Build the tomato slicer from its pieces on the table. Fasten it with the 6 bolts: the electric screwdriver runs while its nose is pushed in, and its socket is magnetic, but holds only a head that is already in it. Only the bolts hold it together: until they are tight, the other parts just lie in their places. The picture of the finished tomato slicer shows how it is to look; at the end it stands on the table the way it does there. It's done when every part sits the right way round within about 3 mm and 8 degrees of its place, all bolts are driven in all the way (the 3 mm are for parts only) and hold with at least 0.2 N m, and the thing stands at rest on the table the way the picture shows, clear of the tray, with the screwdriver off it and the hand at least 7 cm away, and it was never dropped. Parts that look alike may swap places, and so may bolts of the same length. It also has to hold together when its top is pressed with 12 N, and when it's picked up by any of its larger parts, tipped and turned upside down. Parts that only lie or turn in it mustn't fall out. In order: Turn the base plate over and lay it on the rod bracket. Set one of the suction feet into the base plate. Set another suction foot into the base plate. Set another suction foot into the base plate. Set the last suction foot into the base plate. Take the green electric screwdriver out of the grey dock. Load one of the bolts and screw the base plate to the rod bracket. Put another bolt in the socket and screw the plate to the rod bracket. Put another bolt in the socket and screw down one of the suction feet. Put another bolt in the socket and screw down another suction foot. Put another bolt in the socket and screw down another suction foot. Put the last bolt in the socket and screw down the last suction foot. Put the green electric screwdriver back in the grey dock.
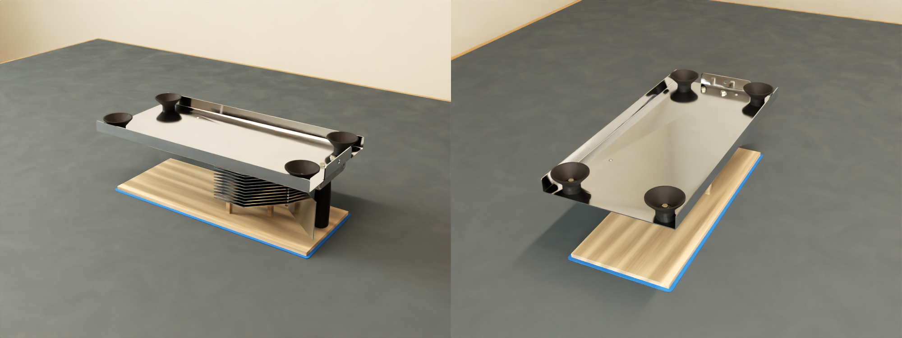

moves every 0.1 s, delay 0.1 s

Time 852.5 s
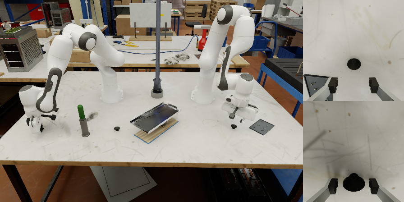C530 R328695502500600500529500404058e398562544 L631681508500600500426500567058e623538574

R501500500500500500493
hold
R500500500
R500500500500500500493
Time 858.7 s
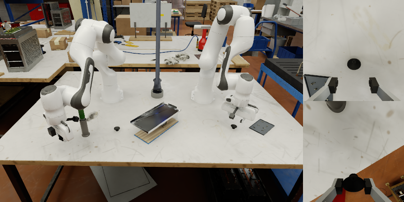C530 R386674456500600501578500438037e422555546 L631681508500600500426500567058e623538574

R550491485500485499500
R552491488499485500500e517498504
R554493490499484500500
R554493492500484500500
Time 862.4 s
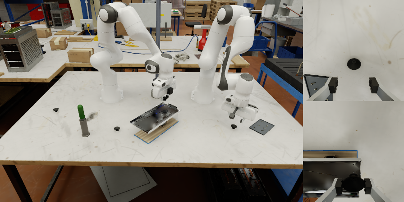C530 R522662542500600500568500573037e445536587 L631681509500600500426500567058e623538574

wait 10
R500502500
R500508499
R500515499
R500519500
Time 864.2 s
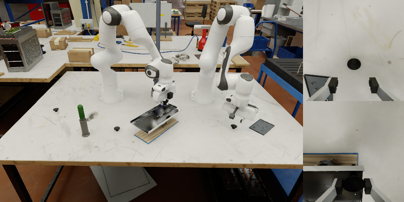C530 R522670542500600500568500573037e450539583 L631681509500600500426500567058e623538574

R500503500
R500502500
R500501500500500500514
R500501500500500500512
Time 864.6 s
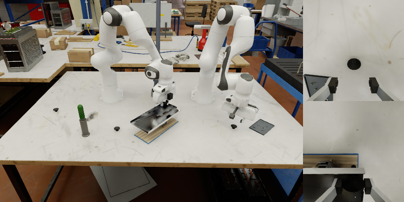C530 R522672542500600500568500573037e451540583 L631681509500600500426500567058e623538574

hold
hold
hold
hold
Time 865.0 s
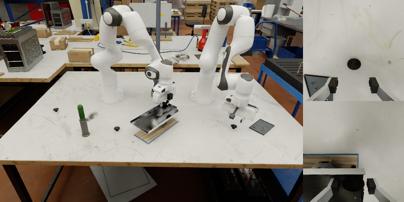C530 R522672542500600500568500573049e451540583 L631681509500600500426500567058e623538574

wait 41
L500502500
L500508501
L500515501
L500523501
L500527502
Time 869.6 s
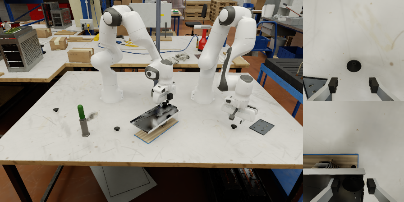C530 R522672542500600500568500573049e451540583 L631684509500600500426500567058e626540571

L500523502
L500515500
L500509500
L500504500
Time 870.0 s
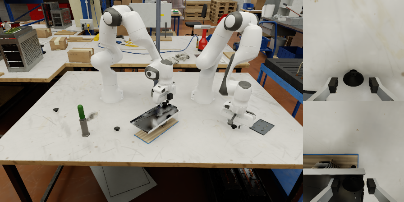C530 R522672542500600500568500573049e451540583 L631694509500600500426500567058e632546563

hold
L500500500
L500500500500500500493
hold
L500500500
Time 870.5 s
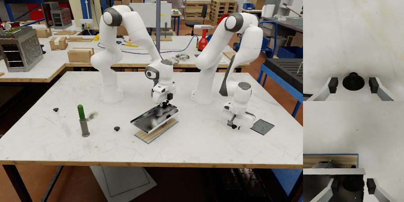C530 R522672542500600500568500573049e451540583 L631695509500600500426500567058e632547562

hold
L500500500500500500493
hold
L500500500500500500493
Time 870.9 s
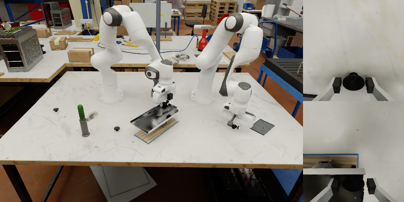C530 R522672542500600500568500573049e451540583 L631695509500600500426500567044e632547562

hold
L500500500500500500493
hold
hold
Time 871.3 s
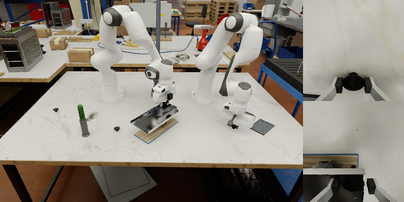C530 R522672542500600500568500573049e451540583 L631695509500600500426500567037e632547562

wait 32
R500497500 L500498500
R499491500 L500492500
R497483498500501500509 L498484499500499499500
R491474495500503500500 L491478495500496500500
R482468492500506500500 L480477491500492500500
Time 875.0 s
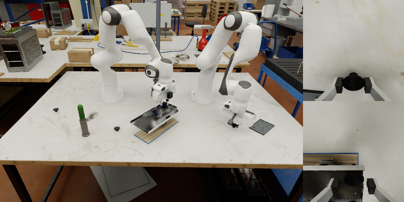C530 R522669542500600500569500573049e449538584 L631691509500600500426500567037e630545565

R473466486501510500500 L465480489500485500500
R465467482501514501500 L455484487500481499500
R460470481501516501500 L451485486500479499500
R458473481500516501500 L450485487500479500500
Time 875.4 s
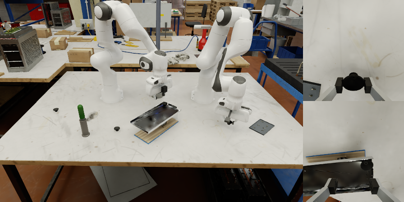C530 R511655536500600500578500563058e436533593 L617683505500600499413500550037e620539569

R456478481500517501500 L450485491500479501500
R454482482500518501500 L450485495500478501500
R453484482500519501500 L450486497500477500500
R452486481500519501500 L451486500500477500500
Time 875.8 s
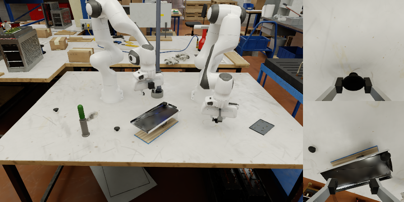C530 R493645529500600500591500541058e424532602 L596676501500600499402500518037e608537571

R450488480501519500500 L452485506500477500500
R449489482501519500500 L453484511500477500500
R448490485500519501500 L454485516500477500500
R447492489500519501500 L455486519500477501500
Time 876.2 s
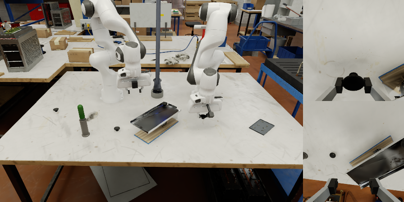C530 R472639521501600501599499514058e416532610 L575670503501600499402501482037e597534578

R446495493500520501500 L456487523500478501500
R446498496500521501500 L458487527501478500500e474499537
R446499495500521501500 L460486530501479500500
R445499494500520501500 L462487530500480500500
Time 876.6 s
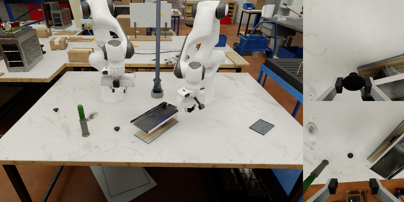C530 R450637518501600501599499485058e412534618 L556664513500600499414500449037e587533592

R445500497500520501500 L466490527500482501500
R445503502500520501500 L474496521501487500500
R447506506500519501500 L487504511501494500500
R448508509500519501500 L496507503
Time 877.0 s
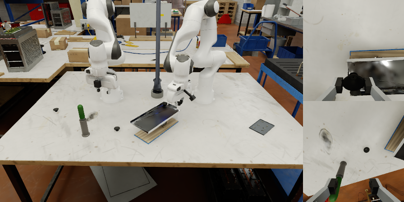C530 R427637517501600501590499457058e411535624 L542660525501600499430500428037e581535606

R448510511500519501500 L500505499500500501500
R447512513500519501500
R447511514500519501500
R448512516500518501500 L500500500500499500500
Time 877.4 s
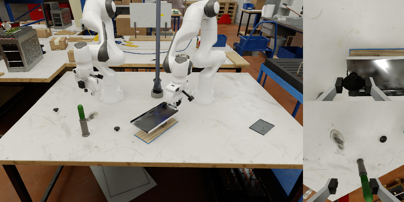C530 R405641521501600500575499434058e413536627 L541662525500600499432500427037e581535603

R450515518500518501500
R452517520500517501500
R454519522501517501500
R454521523501516501500
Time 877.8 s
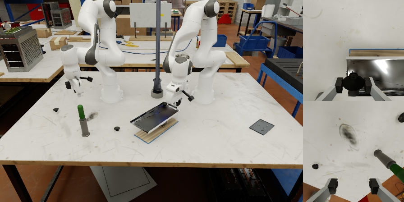C530 R384647529501600500555499416058e415535626 L541662525500600499432499426037e581535604

R454522523500516501500
R453522523500516501500
R453521523500516501500
R454522523500516501500
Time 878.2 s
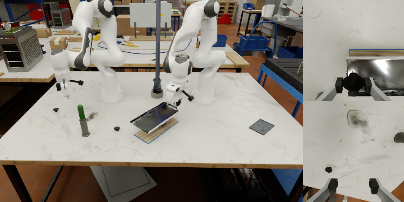C530 R365655539502600500534500406058e414533618 L541662525500600499432499426037e581535604

R456525524500515502500
R459529524501514501500
R462531523501514501500
R464531522501513501500
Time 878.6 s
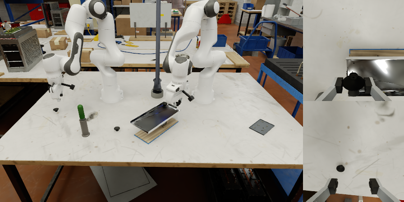C530 R346666548502600500512500401058e407533602 L541662525500600499432499426037e581535604

R467529520501511502500
R473526517501509502500
R481520513501507501500
R488513508500505501500
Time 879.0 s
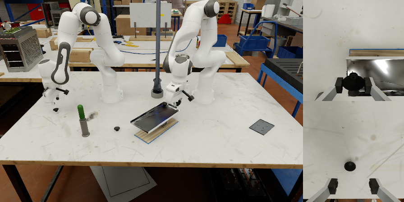C530 R333677557501600500496500400058e401538579 L541662525500600499432500427037e581535604

R494506503500502501500
hold
hold
hold
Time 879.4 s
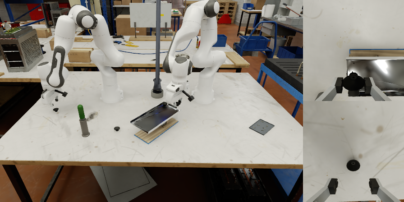C530 R330681559501600500492500400058e398540575 L541662525500600499432500426037e581535603

hold
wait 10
L500503500
L500509500
L501516500
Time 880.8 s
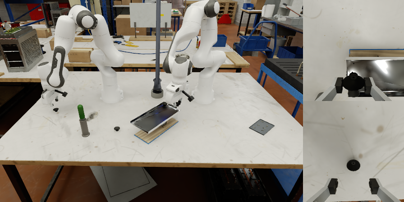C530 R330681559501600500492500400058e398540575 L541663525500600499432500427037e581534603

L501521500
L500519500
L499512500
L499506500
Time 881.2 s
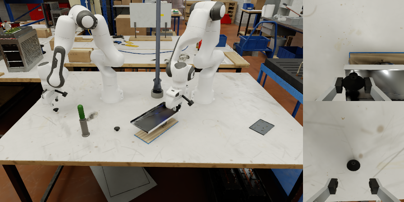C530 R330681559501600500492500400058e398540575 L541671525500600500432500426037e585534589

L500504500
L500503500
L501502500
L500501500500500500514
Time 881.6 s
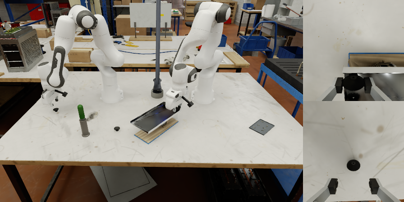C530 R330681559501600500492500400058e398540575 L541672525500600499432500426037e590534581

L500501500500500500512
hold
hold
hold
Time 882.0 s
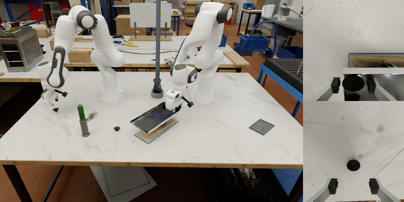C530 R330681559501600500492500400058e398540575 L541673525500600499432500426049e592535580

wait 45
R500503500
R499509499
R499518499
R498526499
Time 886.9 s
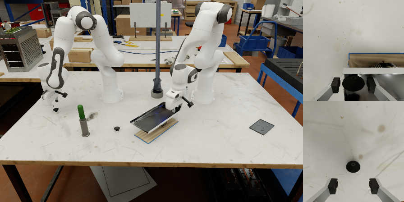C530 R330683559501600500492500400058e397541573 L541673525500600499432500426049e592535580

R498527500
R499520500
R500512501
R500506500
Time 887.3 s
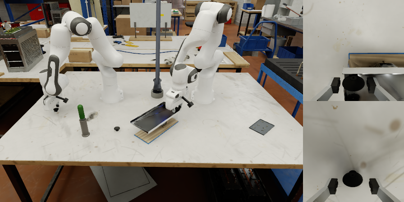C530 R329693559501600500492500400058e389548566 L541673525500600499432500426049e592535580

R500503500
hold
hold
hold
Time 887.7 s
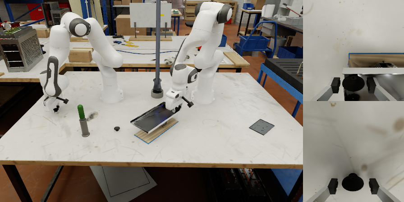C530 R329694559501600500492500400058e388549566 L541673525500600499432500426049e592535580

R500499500500500500493
hold
R500500500
R500501500500500500493
R500500500
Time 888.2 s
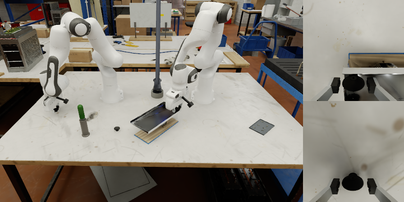C530 R329694559501600500492500400045e388549566 L541673525500600499432500426049e592535580

R500500500500500500493
hold
R500500500500500500493
hold
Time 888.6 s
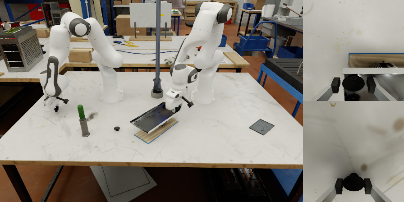C530 R329694559501600500492500400037e388549566 L541673525500600499432500426049e592535580

hold
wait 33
R500497500 L501497499
R500491500 L501491499e475498533
R501484496 L504486499500501499461e468499547
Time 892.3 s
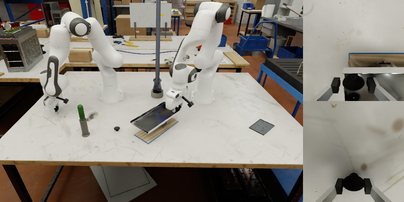C530 R329693559501600500492500400037e388549566 L542672525500600500432500426049e590534582

R503479489 L508481496500503500500
R507481478501501500500 L518482491500507500500
R511488465501503500500 L532490484500512500500
R514494454500503500500 L543500479500515500500
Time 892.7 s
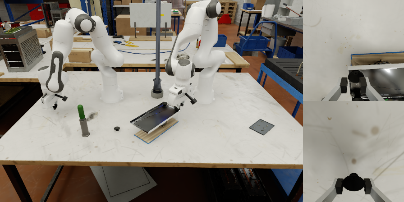C530 R331686552501600500490500401037e395544569 L547665522500600499426499432015e582534599

R515497450500502500500 L547504477500516500500
R516496450500503500500 L547504478500516499500
R518494450499503500500 L547504479500516499500
R519493449499503500500 L547504480500517500500
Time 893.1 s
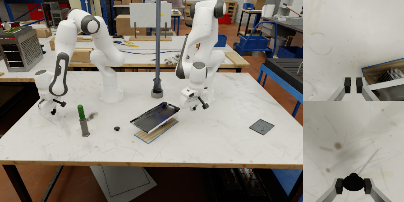C530 R338684531500600501485501401037e401545563 L567666513500600500412500452010e586533593

R520493449499503500500 L548505481500517500500
R520494451500503500500e517505486 L549505483500517499500
R520494453499503500500 L550504484499517499500
R520494453499503500500 L550504486499517500500
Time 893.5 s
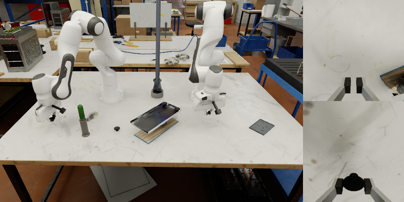C530 R345682512500600501480501402037e408546558 L585668506500600500403500474010e594533584

R519494452500503500500 L551504488500517500500
R520494452500503500500 L551503491500518499500
R522494453499504500500 L552503493499518499500
R525493454499504500500e515509487 L552504496499518500500
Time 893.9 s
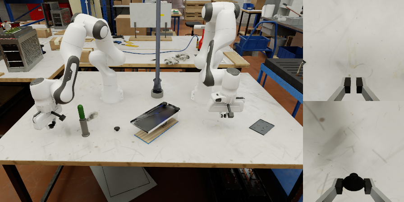C530 R354679489500600501474501403037e413550552 L609669500500600500400500505010e603534579

R528493456500504500500 L552503498500518500500
R531492458499504500500 L551503500500518499500
R534493461499505500500 L551503502500518499500
R537493463499505500500 L552503505500518500500
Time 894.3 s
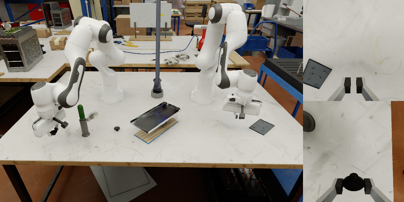C530 R367676470501600500468501405037e419553547 L632671499500600500405500532010e611536575

R537493465500505500500 L552503508500518500500e524504501
R538492469500505500500 L552503510499518499500
R541492476500505500500 L551503510499518499500
R544491484499505500500e520499503 L548503510500517500500
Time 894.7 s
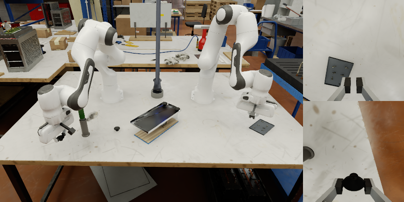C530 R383673456500600501460501408037e426556544 L654672502500600499418501558010e621537575

R548492492499505500500 L543504511500515500500
R551492498500505500500 L535503509500513499500
R552492501500505500500 L524501506500509499500
R552492504500505500500 L513500503500505500500
